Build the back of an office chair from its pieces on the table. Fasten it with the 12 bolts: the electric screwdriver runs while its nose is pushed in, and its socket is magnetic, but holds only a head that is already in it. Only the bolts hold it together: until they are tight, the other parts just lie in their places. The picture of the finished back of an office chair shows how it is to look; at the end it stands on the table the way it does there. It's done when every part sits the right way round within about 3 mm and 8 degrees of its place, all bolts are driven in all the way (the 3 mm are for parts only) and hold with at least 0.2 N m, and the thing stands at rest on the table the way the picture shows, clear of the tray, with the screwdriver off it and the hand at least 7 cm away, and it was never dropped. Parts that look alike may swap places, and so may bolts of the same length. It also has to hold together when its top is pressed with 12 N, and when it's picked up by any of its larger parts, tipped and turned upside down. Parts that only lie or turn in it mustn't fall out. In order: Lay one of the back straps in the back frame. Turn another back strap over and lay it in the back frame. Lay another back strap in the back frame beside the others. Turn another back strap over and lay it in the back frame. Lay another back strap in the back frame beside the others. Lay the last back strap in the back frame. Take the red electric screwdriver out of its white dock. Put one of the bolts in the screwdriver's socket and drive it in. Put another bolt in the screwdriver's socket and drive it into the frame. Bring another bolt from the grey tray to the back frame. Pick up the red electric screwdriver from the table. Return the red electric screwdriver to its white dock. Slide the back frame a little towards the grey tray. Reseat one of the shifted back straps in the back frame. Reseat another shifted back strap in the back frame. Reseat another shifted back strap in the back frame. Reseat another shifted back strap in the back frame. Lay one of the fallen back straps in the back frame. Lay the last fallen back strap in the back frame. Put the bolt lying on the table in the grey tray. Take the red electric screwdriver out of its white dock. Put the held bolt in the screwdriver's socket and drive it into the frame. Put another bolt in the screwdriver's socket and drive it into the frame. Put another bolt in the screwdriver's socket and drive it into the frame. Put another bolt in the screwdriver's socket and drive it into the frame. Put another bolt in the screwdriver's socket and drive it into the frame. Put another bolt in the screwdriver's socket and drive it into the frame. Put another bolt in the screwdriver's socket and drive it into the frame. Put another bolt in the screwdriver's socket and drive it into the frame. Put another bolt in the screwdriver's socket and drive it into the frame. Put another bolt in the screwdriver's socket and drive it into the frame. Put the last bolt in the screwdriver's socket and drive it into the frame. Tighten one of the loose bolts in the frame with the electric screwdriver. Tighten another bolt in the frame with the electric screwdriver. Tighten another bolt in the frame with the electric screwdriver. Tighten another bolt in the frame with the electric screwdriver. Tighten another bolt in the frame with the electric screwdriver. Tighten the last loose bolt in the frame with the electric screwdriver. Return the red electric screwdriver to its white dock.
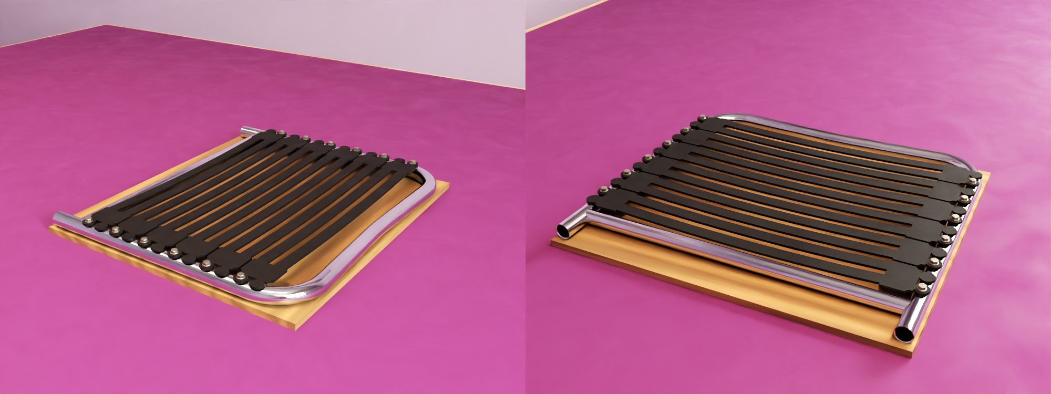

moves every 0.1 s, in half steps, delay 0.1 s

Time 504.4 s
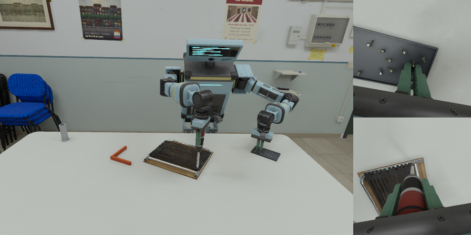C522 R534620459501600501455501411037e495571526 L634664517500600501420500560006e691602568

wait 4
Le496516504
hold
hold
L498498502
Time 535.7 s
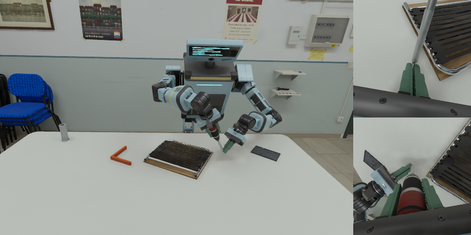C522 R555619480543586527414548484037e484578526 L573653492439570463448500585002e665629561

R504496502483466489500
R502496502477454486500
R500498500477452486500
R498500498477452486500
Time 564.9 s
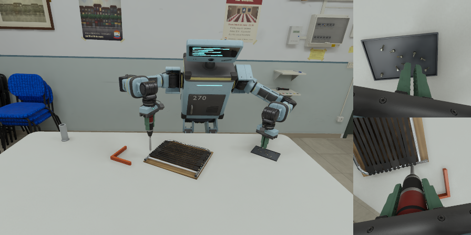C522 R471620496500600501455501411037e430575560 L639657515501600500445500584007e690609572

hold
hold
hold
hold
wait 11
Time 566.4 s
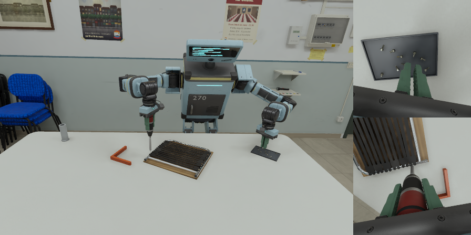C522 R471620496500600501455501411037e430575560 L639657515501600500445500584007e690609572

hold
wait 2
L498502498500498500506
L494506494500492500500
L487512489500484500500
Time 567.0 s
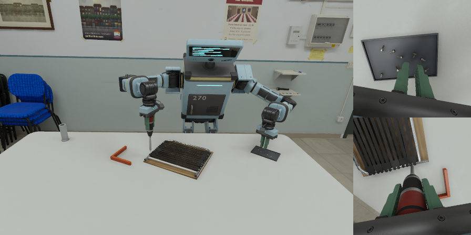C522 R471620496500600501455501411037e430575560 L639658515501600500444500583013e690609572

L481518483500478500500
L477520484500476500500
L481520487500480500500
L487518493500486500500
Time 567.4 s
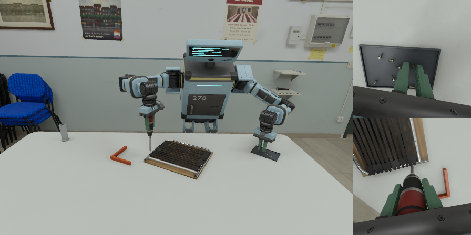C522 R471620496500600501455501411037e430575560 L635662511501600501432500573013e686612569

L494514496
L498508498
hold
hold
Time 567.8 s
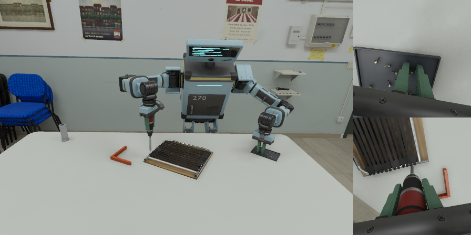C522 R471620496500600501455501411037e430575560 L633664511501600501428500570013e685614567

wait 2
L500502500498500500497
hold
L500500500500500500497
hold
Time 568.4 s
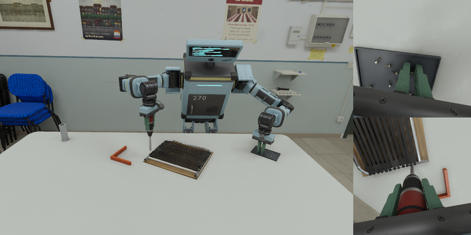C522 R471620496500600501455501411037e430575560 L633664511501600500428501570006e685614568

hold
hold
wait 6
L500498500
L500496500
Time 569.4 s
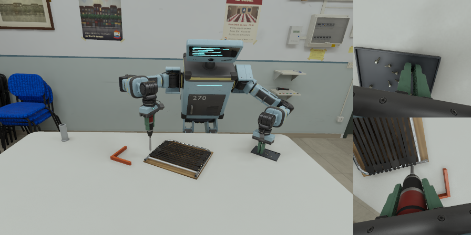C522 R471620496500600501455501411037e430575560 L633664511501600500428501570006e685614568

L500492496
L499490492
L497496490
L497504490
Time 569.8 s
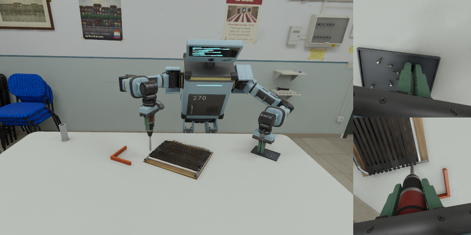C522 R471620496500600501455501411037e430575560 L633663510501600500428501570006e684614567

L500508494
L500508498
hold
hold
